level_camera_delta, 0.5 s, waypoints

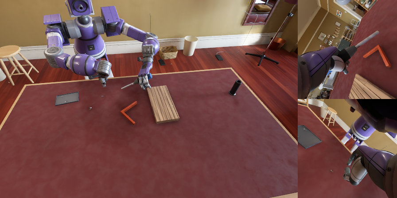R -294 683 766, 1 100 0, -46 1 89, 2, tips 18 35 106, 18 60 108, 7 44 74, -10 41 66. L -1 621 686, 28 85 -44, 45 29 85, 0, tips 19 -67 114, 22 -74 125, 5 -42 121, -13 -61 121. Base. Camera 789, 1 73 68, 100 -2 0

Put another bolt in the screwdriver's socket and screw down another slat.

R502574502500499500501t500500500i500500500m500500500r500500500 L500499500500500500500t502474478i500510499m500506497 B500500500
